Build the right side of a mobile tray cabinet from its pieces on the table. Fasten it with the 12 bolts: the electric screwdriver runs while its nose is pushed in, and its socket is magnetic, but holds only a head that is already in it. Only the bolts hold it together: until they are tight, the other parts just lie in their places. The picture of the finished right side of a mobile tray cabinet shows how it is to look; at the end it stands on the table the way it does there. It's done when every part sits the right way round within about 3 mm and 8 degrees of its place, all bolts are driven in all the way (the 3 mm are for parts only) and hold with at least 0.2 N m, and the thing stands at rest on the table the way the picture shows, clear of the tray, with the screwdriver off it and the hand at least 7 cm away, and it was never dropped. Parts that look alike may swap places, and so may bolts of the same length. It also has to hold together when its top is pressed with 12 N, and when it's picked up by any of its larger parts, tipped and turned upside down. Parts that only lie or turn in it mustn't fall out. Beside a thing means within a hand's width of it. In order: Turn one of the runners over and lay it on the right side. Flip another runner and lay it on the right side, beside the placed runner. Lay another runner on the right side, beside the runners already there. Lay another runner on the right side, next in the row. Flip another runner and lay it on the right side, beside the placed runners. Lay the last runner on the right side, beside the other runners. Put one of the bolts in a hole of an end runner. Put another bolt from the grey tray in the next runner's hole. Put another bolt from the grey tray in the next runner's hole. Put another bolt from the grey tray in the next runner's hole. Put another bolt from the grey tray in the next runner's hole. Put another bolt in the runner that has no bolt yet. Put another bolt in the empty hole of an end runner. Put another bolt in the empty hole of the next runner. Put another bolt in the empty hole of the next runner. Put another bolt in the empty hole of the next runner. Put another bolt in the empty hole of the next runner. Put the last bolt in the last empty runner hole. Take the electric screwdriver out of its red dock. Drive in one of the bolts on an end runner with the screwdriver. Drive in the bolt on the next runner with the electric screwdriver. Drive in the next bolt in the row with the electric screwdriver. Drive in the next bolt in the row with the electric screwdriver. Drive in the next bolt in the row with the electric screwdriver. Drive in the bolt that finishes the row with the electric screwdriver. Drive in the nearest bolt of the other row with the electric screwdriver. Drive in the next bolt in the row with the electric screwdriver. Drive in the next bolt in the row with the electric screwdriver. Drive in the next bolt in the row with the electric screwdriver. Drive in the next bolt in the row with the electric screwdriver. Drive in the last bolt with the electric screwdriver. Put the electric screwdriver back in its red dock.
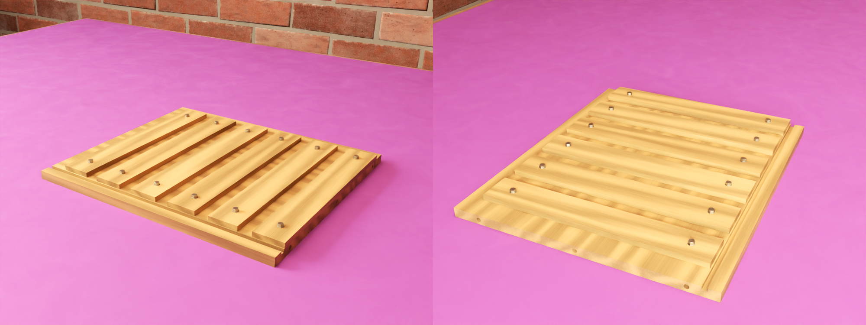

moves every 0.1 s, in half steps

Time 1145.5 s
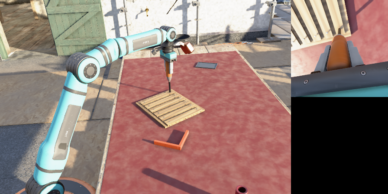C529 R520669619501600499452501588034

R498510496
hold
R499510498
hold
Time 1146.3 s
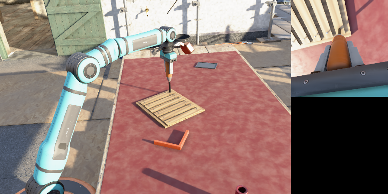C529 R520669619501600500452501588034

R499510498
hold
hold
hold
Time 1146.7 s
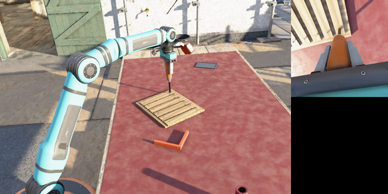C529 R520669619501600499452501588034

R498510496
hold
hold
R499510498
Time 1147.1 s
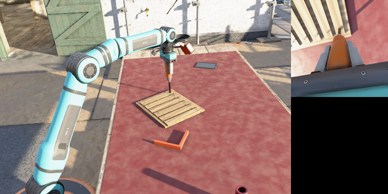C529 R520669619502600500452501588034

hold
hold
hold
hold
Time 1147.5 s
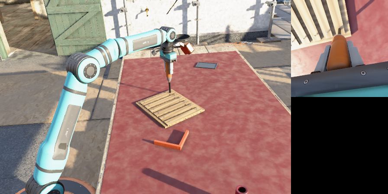C529 R520669619501600499451501587034

hold
hold
hold
hold
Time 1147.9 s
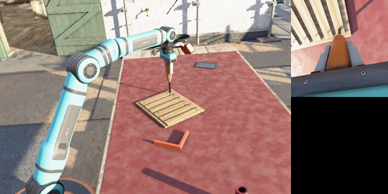C529 R520669619501600499452501588034

hold
hold
hold
hold
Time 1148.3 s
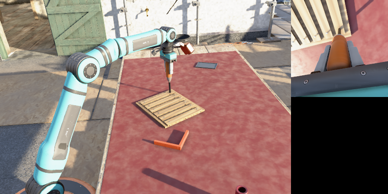C529 R520669619501600499452501588034

hold
hold
hold
hold
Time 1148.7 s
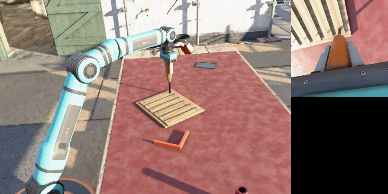C529 R520669619501600499452501588034

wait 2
R500510496500500500500
R504508489506500504500
R508508480515500508500
R513506467527500514500
R517506458533500517500
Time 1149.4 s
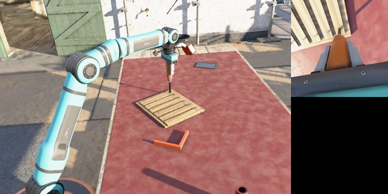C529 R521669616498600506452493587034

R521506452538500519500
R522506449537500522500
R520498455531500518500
R516490461521500512500
